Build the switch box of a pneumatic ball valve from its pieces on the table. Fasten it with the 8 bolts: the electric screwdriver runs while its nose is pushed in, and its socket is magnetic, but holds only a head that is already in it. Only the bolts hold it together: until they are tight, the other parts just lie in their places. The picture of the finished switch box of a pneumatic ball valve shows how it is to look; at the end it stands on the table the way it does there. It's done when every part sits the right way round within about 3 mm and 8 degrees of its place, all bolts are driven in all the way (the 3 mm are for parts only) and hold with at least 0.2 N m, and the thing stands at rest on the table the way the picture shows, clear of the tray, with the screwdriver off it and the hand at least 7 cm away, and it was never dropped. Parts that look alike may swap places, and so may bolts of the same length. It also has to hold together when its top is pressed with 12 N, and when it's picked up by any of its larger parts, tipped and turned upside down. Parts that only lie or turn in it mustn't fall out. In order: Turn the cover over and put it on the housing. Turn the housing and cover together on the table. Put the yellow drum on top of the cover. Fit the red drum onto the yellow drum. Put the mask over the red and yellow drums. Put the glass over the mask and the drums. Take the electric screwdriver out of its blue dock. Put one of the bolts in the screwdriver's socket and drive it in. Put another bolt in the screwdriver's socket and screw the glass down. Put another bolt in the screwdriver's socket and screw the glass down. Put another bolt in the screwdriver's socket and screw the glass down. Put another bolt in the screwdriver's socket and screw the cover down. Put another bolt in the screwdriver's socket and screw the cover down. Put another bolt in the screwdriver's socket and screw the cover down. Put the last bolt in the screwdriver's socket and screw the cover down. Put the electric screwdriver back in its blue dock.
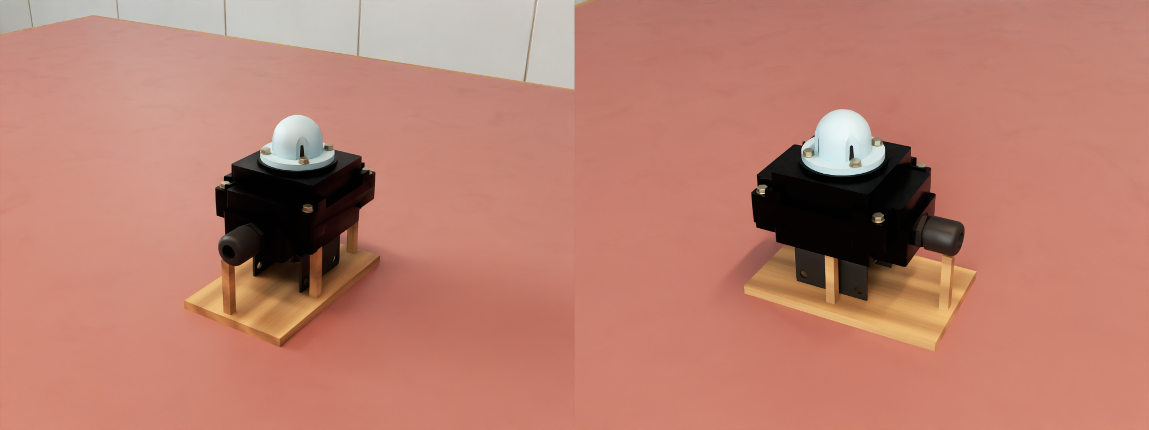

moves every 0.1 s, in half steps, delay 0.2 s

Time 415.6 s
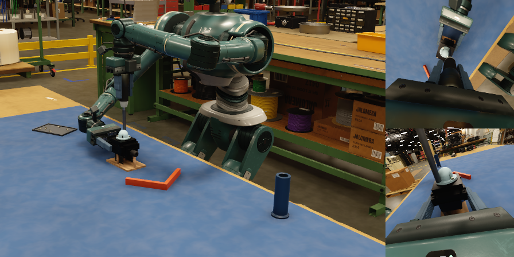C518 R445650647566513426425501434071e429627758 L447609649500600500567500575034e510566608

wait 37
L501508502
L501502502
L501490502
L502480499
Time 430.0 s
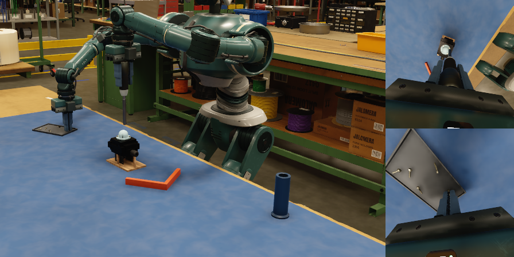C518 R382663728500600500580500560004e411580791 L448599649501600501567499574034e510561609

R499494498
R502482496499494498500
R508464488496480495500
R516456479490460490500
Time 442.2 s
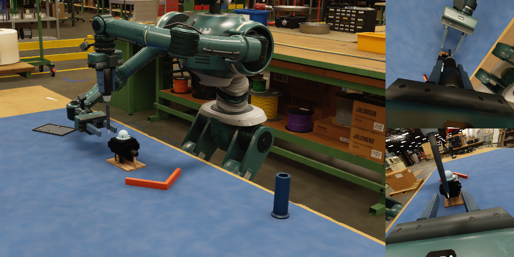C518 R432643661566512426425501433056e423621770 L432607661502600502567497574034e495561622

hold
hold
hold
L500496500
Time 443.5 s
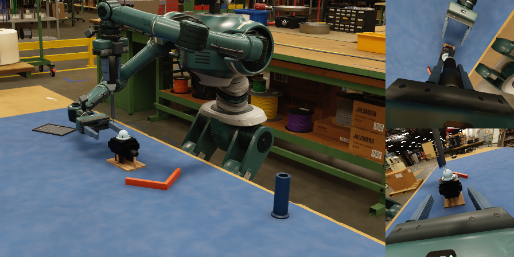C518 R434645660566512426426501433084e424622769 L438595652501600501567498574034e501555617

R521514472 L534524449
R526510469e501506479 L521532465
R530508468 L509530482e517510489
R529506469 L502520493
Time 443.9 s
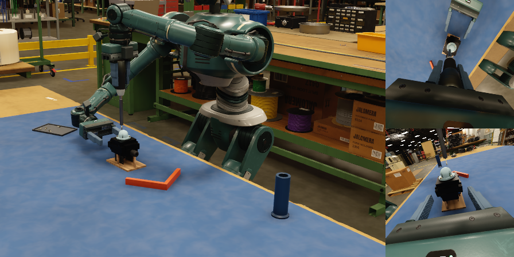C518 R438648654566513426426501433084e425624764 L447598641501600501567498574034e512557608

R527508473 L500510497498500501500
R520506481 L500506500
R512504490 L500502500
hold
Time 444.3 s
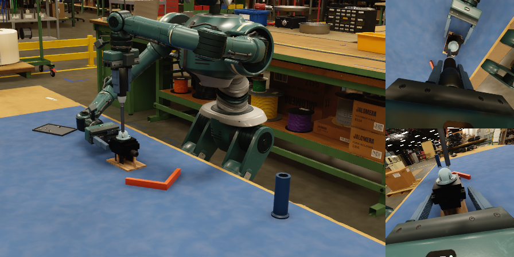C518 R444650648566513426426501433084e426625759 L447603639501600501567499574034e514559607

R502500499
R500500500500500500460
R500500500500500500460
R500500500500500500460
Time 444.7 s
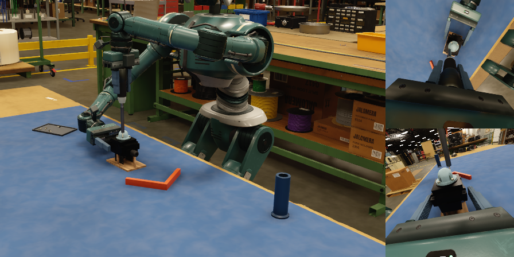C518 R445650647566513426426501433083e427626758 L447603639501600501567499574034e515559607

R500500500500500500460
R500500500500500500490
R500500500500500500490
R500500500500500500490
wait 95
L500500500
L499502498
L499504498
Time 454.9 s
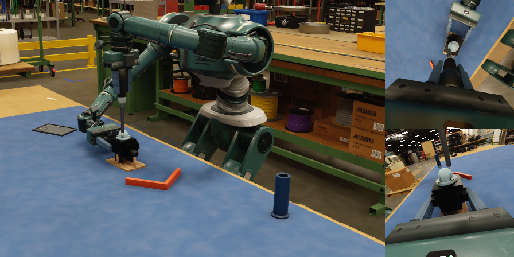C518 R445650647566513426426501433071e427626758 L447603639501600501567499574034e515559607

L498504501
L501504502
hold
hold
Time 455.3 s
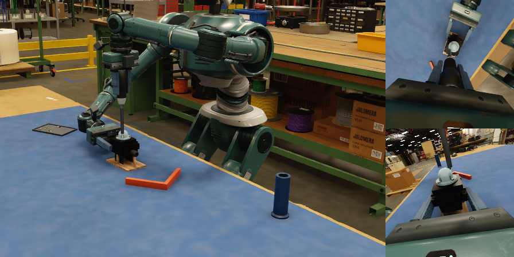C518 R445650647566513426426501433071e427626758 L447604639500600501567499574034e514560607

L500500500
L499500498
hold
hold
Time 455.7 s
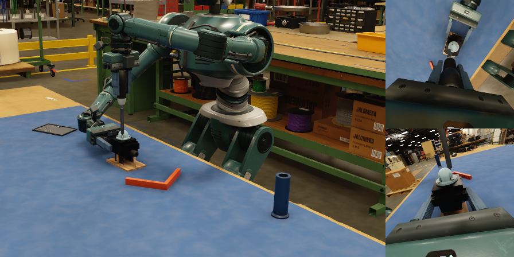C518 R445650647566513426426501433071e427626758 L447604639500600501567499574034e515560606

L500502500
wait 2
L500504500
L500506500
L500510500
L500512500
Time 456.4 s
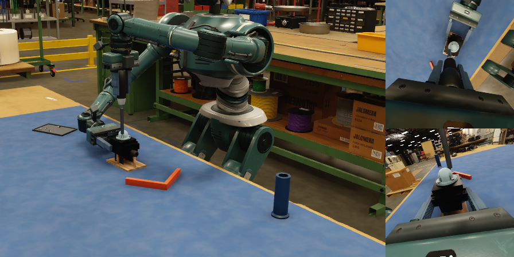C518 R445650647566513426426501433071e427626758 L447604639500600501567499574034e514560606

L500498500
hold
hold
hold
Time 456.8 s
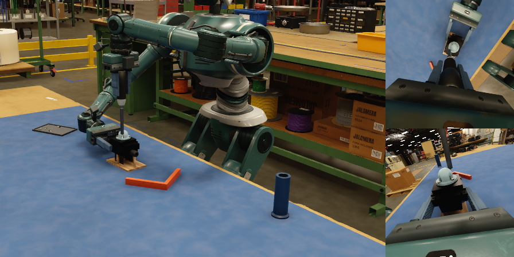C518 R445650647566513426426501433071e427626758 L447604639500600501567499574034e514560606

hold
hold
hold
hold
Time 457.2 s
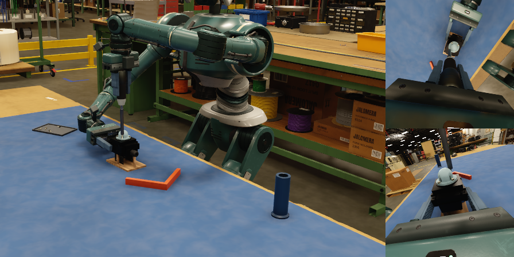C518 R445650647566513426426501433071e427626758 L447604639500600501567499574034e514560606

hold
hold
hold
hold
hold
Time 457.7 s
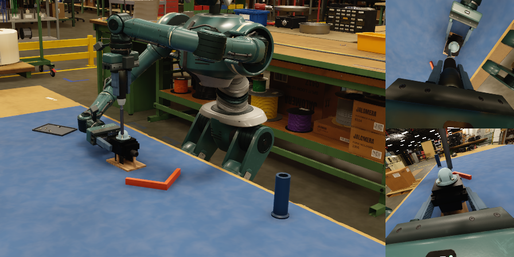C518 R445650647566513426426501433071e427626758 L447604639500600501567499574034e514560606

hold
hold
hold
hold
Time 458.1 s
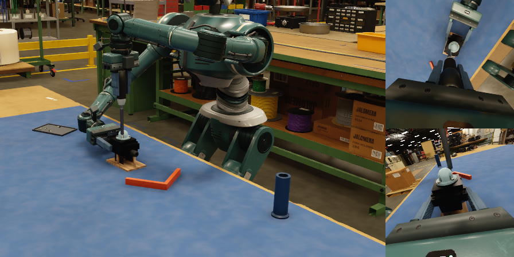C518 R445650647566513426426501433071e427626758 L447604639500600500567499574034e514560607

hold
hold
hold
hold
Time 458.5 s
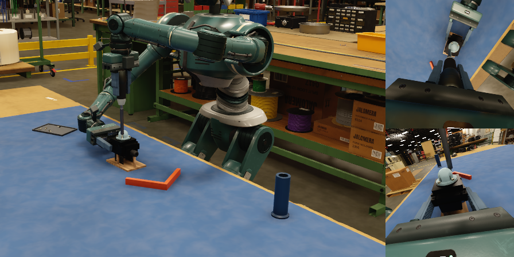C518 R445650647566513426426501433071e427626758 L447604639500600500567499574034e514560606

hold
hold
hold
hold
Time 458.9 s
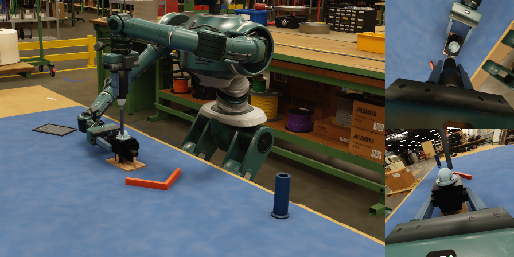C518 R445650647566513426426501433071e427626758 L447604639500600501567499574034e514560606

hold
hold
hold
hold
hold
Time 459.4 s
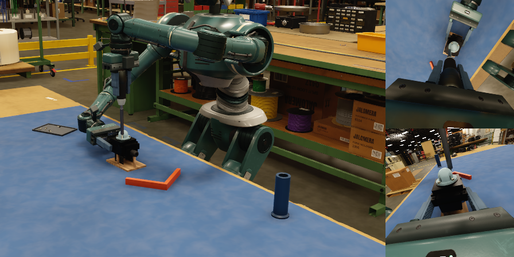C518 R445650647566513426426501433071e427626758 L447604639500600501567499574034e514560606

hold
hold
hold
hold
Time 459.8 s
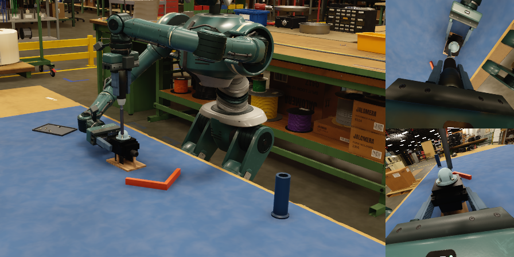C518 R445650647566513426426501433071e427626758 L447604639500600501567499574034e514560606

hold
hold
hold
hold
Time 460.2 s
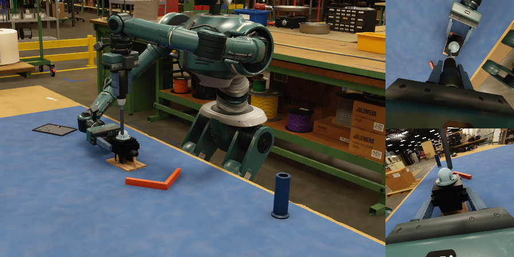C518 R445650647566513426426501433071e427626758 L447604639500600501567499574034e514560606

hold
hold
hold
hold
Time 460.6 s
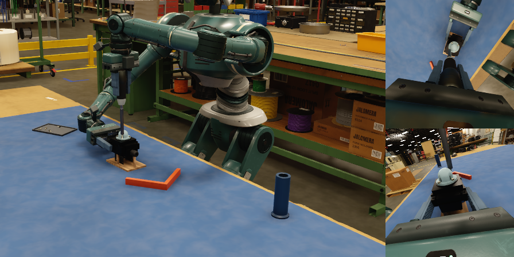C518 R445650647566513426426501433071e427626758 L447604639500600501567499574034e514560606

hold
hold
hold
hold
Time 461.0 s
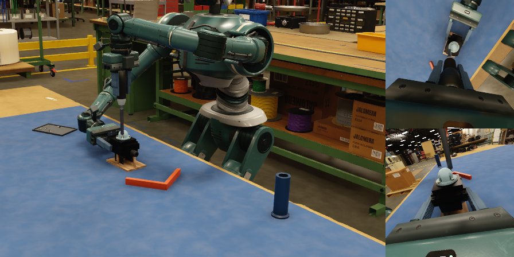C518 R445650647566513426426501433071e427626758 L447604639500600501567499574034e514560606

hold
hold
hold
hold
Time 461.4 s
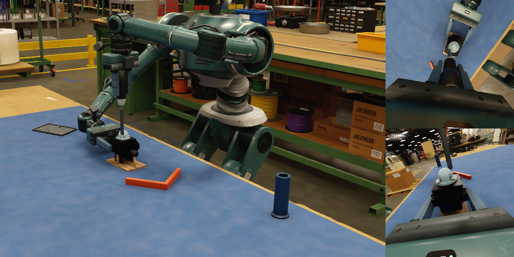C518 R445650647566513426426501433071e427626758 L447604639500600501567499574034e514560606

hold
hold
hold
hold
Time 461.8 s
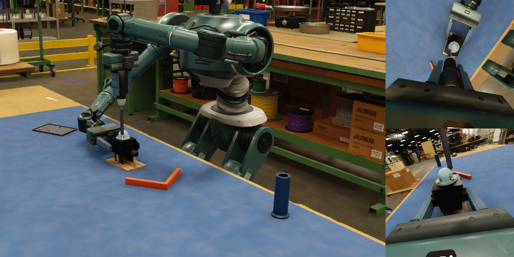C518 R445650647566513426426501433071e427626758 L447604639500600501567499574034e514560606

L500502500
L500504500
L500506500502500499500
L502506499
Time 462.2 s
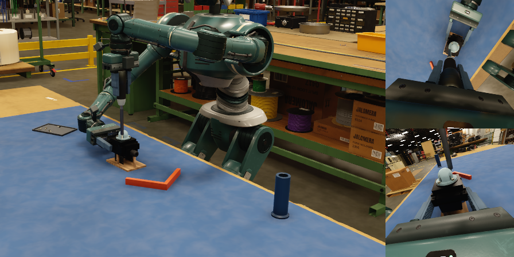C518 R445650647566513426426501433071e427626758 L447605639500600500567499574034e514560606

hold
hold
hold
hold
